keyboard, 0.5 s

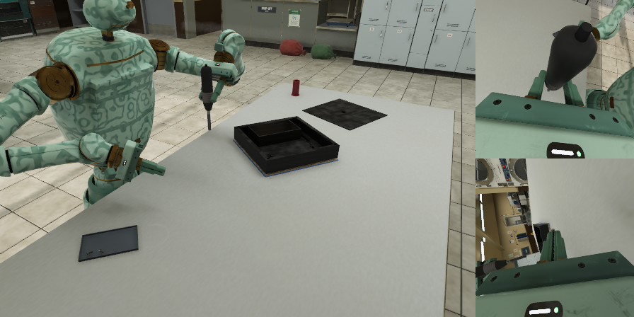R -235 535 852, 91 42 9, -39 90 -21, 2. L -96 356 1010, -35 67 -66, -88 0 48, 35. Base. Camera 1407, 0 50 87, 100 0 0

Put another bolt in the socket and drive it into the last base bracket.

R> d21 r12 w53 k32 q21 l12 x2 L> a7 r1 s3 k1 e1 j1 x9
